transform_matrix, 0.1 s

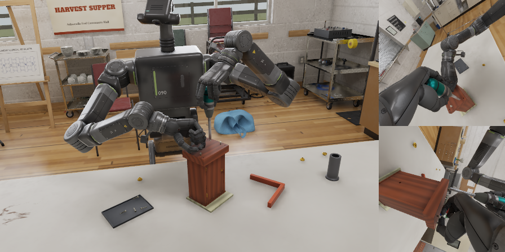R 500 54 203, 71 49 -50, -57 82 -1, 0, tips 17 37 107, 19 57 108, 6 43 74, -10 40 66, -21 39 59. L 417 101 327, 3 -5 -100, -50 87 -6, 26, tips 15 -29 124, 23 -69 125, 6 -71 125, -10 -42 56, -22 -42 51. Base. Camera 1331 -71 654, -91 10 -40, 13 99 -5
right matrix: -0.405 -0.574 0.712 0.500 -0.293 0.819 0.493 0.054 -0.866 -0.009 -0.500 0.203; gripper: 0.000; thumb: 0.017 0.037 0.107; index: 0.019 0.057 0.108; middle: 0.006 0.043 0.074; ring: -0.010 0.040 0.066; little: -0.021 0.039 0.059
left matrix: -0.867 -0.498 0.026 0.417 -0.499 0.865 -0.051 0.101 0.003 -0.057 -0.998 0.327; gripper: 0.026; thumb: 0.015 -0.029 0.124; index: 0.023 -0.069 0.125; middle: 0.006 -0.071 0.125; ring: -0.010 -0.042 0.056; little: -0.022 -0.042 0.051
base: 0.000 0.000 0.000

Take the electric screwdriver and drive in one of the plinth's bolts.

right matrix: -0.406 -0.574 0.711 0.501 -0.294 0.819 0.493 0.054 -0.865 -0.009 -0.501 0.203; thumb: 0.017 0.037 0.106; index: 0.018 0.057 0.108; little: -0.021 0.039 0.060
left matrix: -0.867 -0.498 0.023 0.417 -0.498 0.866 -0.049 0.102 0.005 -0.054 -0.999 0.322; gripper: 0.011; thumb: 0.017 -0.056 0.114; index: 0.022 -0.056 0.122; middle: 0.006 -0.058 0.121; ring: -0.011 -0.042 0.056; little: -0.021 -0.041 0.052
